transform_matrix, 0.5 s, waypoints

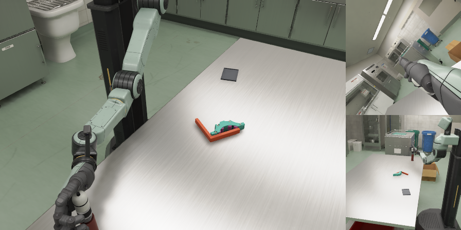R 384 -862 961, 96 -26 0, -26 -96 3, 0, tips 79 114 95, 30 97 125, 6 101 133, -17 95 127. Base. Camera 694 -1130 1542, -33 71 -63, 91 41 -1
matrix: 0.007 -0.264 0.964 0.384 0.024 -0.964 -0.264 -0.862 1.000 0.025 -0.001 0.961; gripper: 0.000; thumb: 0.079 0.114 0.095; index: 0.030 0.097 0.125; middle: 0.006 0.101 0.133; ring: -0.017 0.095 0.127
base: 0.000 0.000 0.000

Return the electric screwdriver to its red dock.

matrix: 0.006 -0.264 0.964 0.351 0.024 -0.964 -0.264 -0.869 1.000 0.025 0.001 0.963; index: 0.030 0.096 0.126; middle: 0.006 0.102 0.133
